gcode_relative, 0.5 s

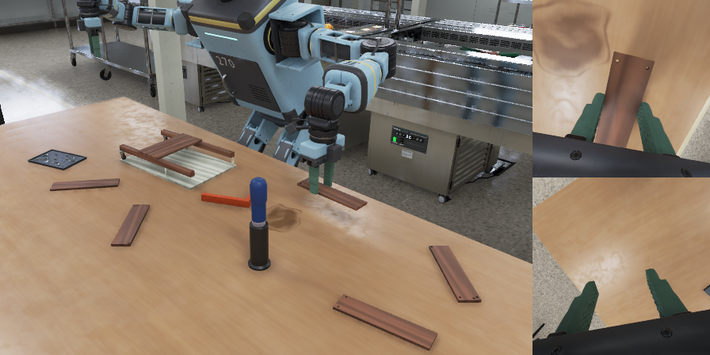R 441 -390 252, 0 0 -100, 26 97 0, 60. L 404 651 78, -1 0 -100, -100 -1 1, 42. Base. Camera 1232 1317 619, -62 -65 -44, -72 70 0

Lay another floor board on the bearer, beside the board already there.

T2 G91 G1 X6.5 Y-104.7 Z15.9 A0.0 B-0.4 C-19.2 S34.2
